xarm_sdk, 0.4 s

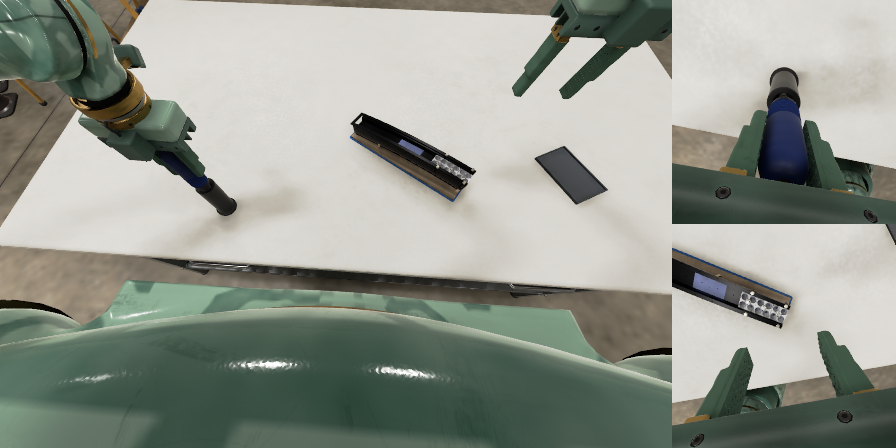R 489 -283 258, 0 1 -100, 0 -100 -1, 60. L 380 281 160, 0 1 -100, -1 -100 -1, 32. Base. Camera 164 4 489, 36 2 -93, 7 -100 0
right.set_servo_cartesian([489.1, -283.2, 257.6, -179.6, 0.0, 0.1])
right.set_gripper_position(466)
left.set_servo_cartesian([379.9, 280.9, 159.8, -179.6, -0.1, -0.3])
left.set_gripper_position(248)
base.move(0.0, 0.0, 0.0)

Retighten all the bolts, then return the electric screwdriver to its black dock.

right.set_servo_cartesian([489.0, -283.4, 257.6, -179.6, 0.0, 0.1])
left.set_servo_cartesian([379.9, 280.4, 156.7, -179.6, -0.1, -0.3])
left.set_gripper_position(4)
base.move(0.0, 0.2, 0.0)
